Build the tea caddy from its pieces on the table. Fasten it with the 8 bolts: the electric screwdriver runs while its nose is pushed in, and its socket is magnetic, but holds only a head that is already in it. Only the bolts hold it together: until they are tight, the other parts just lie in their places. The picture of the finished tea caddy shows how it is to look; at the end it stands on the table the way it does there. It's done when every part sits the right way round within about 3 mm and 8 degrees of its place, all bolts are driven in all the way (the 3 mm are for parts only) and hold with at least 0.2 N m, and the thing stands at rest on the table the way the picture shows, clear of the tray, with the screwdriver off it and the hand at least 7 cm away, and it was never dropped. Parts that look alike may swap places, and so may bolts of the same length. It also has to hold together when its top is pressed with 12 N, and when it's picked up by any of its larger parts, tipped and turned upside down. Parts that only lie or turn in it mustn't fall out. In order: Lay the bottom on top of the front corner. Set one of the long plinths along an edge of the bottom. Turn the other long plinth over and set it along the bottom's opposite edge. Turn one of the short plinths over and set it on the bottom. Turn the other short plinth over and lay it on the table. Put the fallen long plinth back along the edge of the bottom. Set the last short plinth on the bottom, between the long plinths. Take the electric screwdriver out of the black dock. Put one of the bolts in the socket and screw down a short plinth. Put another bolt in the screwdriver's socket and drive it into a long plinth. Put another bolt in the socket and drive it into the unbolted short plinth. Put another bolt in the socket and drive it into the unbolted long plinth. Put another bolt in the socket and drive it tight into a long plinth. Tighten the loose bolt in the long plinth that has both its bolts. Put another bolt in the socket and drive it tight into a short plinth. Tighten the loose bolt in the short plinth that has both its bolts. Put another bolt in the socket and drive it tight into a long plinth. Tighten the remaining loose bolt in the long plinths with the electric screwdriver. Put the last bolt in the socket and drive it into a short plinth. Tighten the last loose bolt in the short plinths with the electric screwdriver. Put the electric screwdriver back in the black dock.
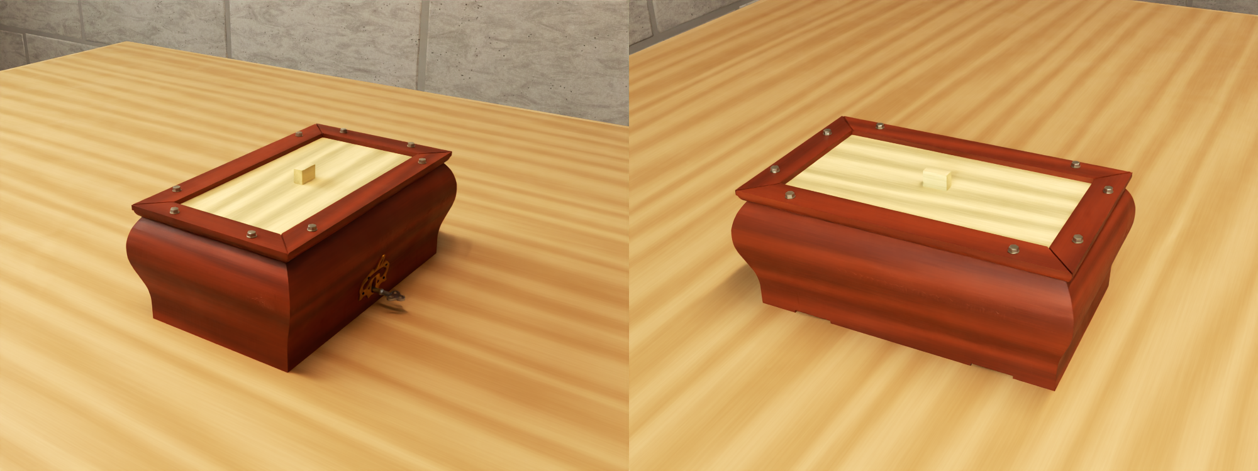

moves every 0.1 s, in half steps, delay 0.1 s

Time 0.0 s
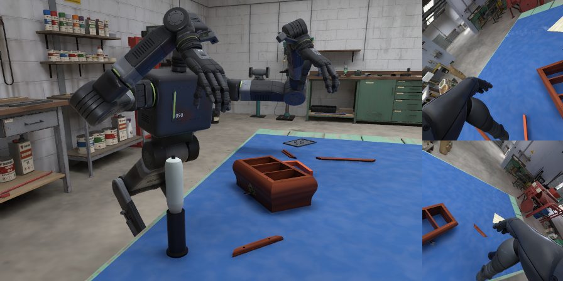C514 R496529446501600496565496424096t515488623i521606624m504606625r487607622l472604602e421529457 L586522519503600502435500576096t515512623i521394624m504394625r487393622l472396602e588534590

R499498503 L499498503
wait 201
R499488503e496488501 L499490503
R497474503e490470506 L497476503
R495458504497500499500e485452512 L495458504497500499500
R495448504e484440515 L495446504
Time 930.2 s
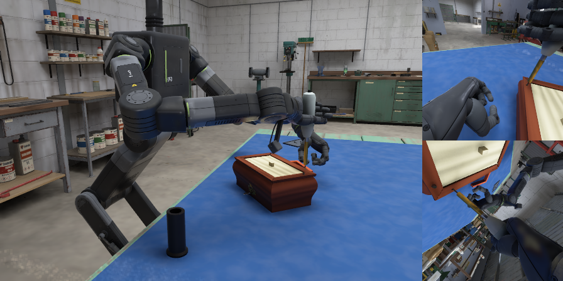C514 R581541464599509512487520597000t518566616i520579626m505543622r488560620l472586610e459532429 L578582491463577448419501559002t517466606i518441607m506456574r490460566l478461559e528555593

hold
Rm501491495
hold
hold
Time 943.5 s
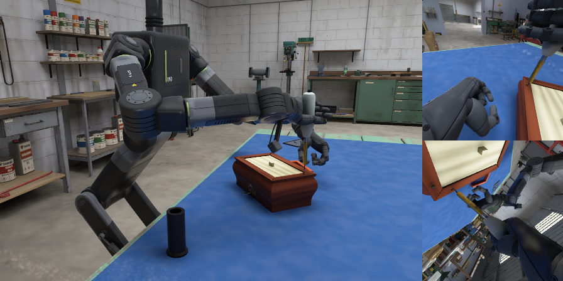C514 R581541464599510511487520597000t518566616i520579626m505543622r488560620l472586610e459532429 L578582491463577448419501559002t517466606i518441607m506456574r490460566l478461559e528555593

hold
Rm501491495
hold
hold
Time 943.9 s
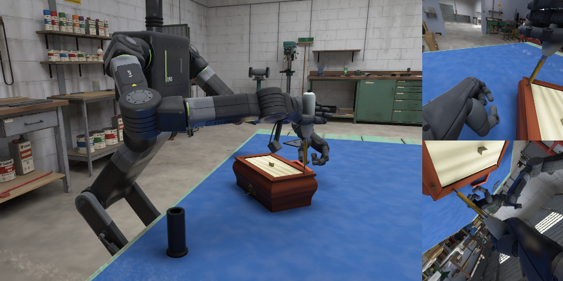C514 R581541464599510512487520597000t518566616i520579626m504543622r488560620l472586610e459532429 L578582491463577448419501559002t517466606i518441607m506456574r490460566l478461559e528555593

Rm501492496
hold
hold
Rm501491495
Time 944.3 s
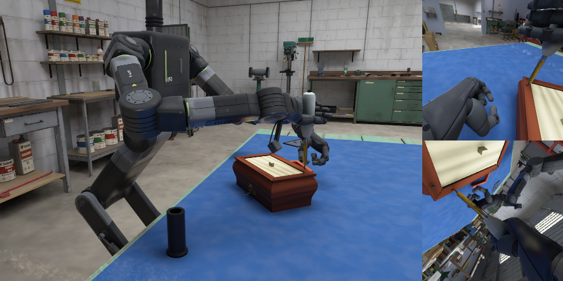C514 R581541464599510511487520597000t518566616i520579626m504543622r488560620l472586610e459532429 L578582491463577448419501559002t517466606i518441607m506456574r490460566l478461559e528555593

hold
hold
hold
Rm501492496
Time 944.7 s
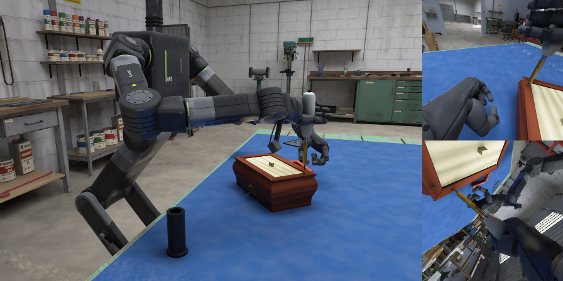C514 R581541464599510511487520597000t518566616i520579626m505543622r488560620l472586610e459532429 L578582491463577448419501559002t517466606i518441607m506456574r490460566l478461559e528555593

hold
hold
Rm501491495
hold
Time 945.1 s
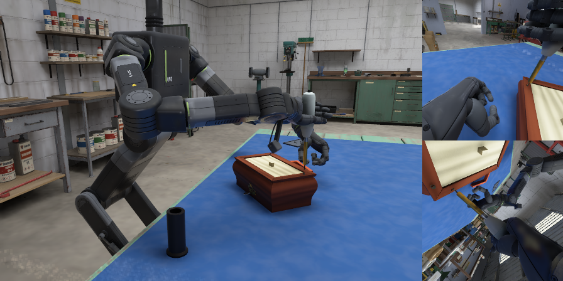C514 R581541464599510512487520597000t518566616i520579626m504543622r488560620l472586610e459532429 L578582491463577448419501559002t517466606i518441607m506456574r490460566l478461559e528555593

hold
Rm501492496
hold
hold
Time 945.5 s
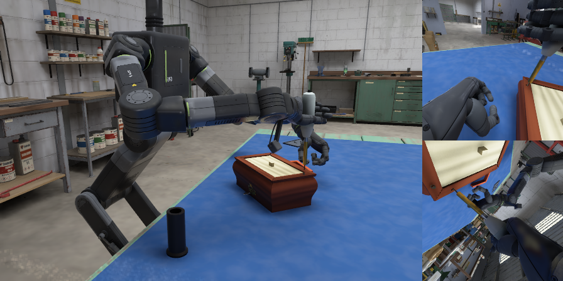C514 R581541464599510511487520597000t518566616i520579626m504543622r488560620l472586610e459532429 L578582491463577448419501559002t517466606i518441607m506456574r490460566l478461559e528555593

Rm501491495
hold
hold
Rm501492496
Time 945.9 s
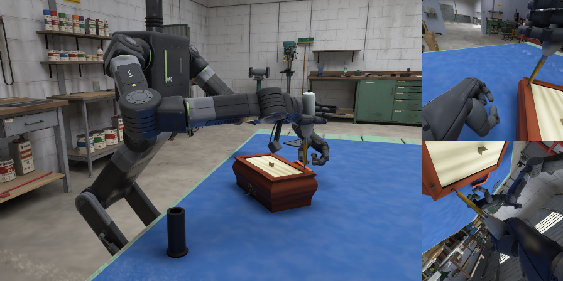C514 R581541464599510511487520597000t518566616i520579626m505543622r488560620l472586610e459532429 L578582491463577448419501559002t517466606i518441607m506456574r490460566l478461559e528555593

hold
hold
Rm501491495
hold
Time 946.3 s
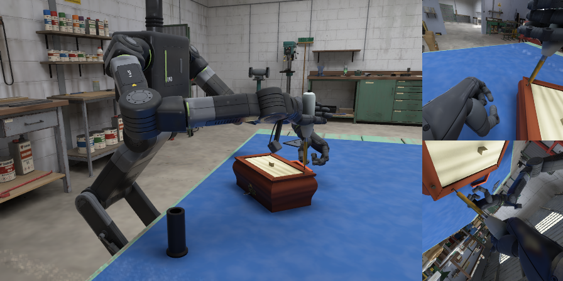C514 R581541464599510512487520597000t518566616i520579626m504543622r488560620l472586610e459532429 L578582491463577448419501559002t517466606i518441607m506456574r490460566l478461559e528555593

hold
Rm501492496
hold
hold
